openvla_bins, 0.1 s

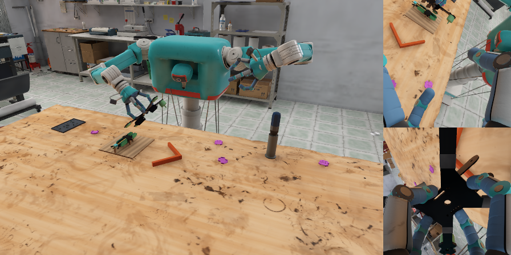R -204 -71 1173, 68 74 -2, 5 -2 100, 36, tips 0 -25 122, 41 0 123, 0 24 123, -39 0 123. L 176 -193 1059, -77 31 55, -40 -92 -4, 63, tips 0 43 122, 96 0 108, 0 -34 115, -95 0 109. Base. Camera 635, 0 -90 -44

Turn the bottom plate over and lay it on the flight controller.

121 133 133 124 108 139 43 128 128 128 128 128 128 128 128 128 128 128 128 146 129 125 130 129 113 106 128 125 125 128 128 128 128 129 127 128 128 128 128 128 128
